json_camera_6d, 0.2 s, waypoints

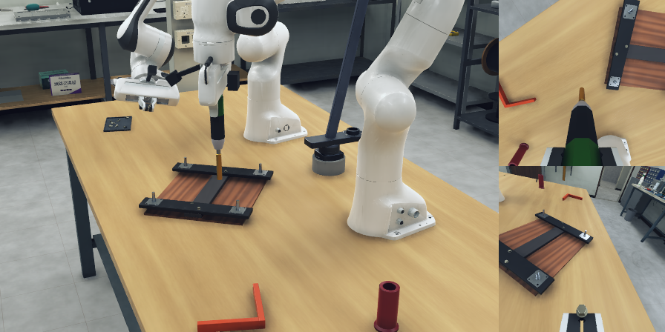R -310 -180 2003, 17 74 -65, -94 -7 -32, 3. L -75 -130 1455, 1 92 40, 13 -39 91, 30. Camera 789, -1 -92 -39
{"right": {"position": [-0.310, -0.180, 2.003], "rotation": [0.283, -0.671, -0.685, -0.944, -0.070, -0.322], "gripper": 0.003}, "left": {"position": [-0.075, -0.130, 1.455], "rotation": [-0.992, -0.039, 0.119, 0.125, -0.394, 0.911], "gripper": 0.030}}

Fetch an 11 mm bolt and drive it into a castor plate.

{"right": {"position": [-0.289, -0.150, 1.961], "rotation": [0.167, -0.798, -0.579, -0.948, 0.032, -0.318], "gripper": 0.000}, "left": {"position": [-0.104, -0.153, 1.492], "rotation": [-0.997, -0.022, 0.079, 0.081, -0.395, 0.915], "gripper": 0.000}}
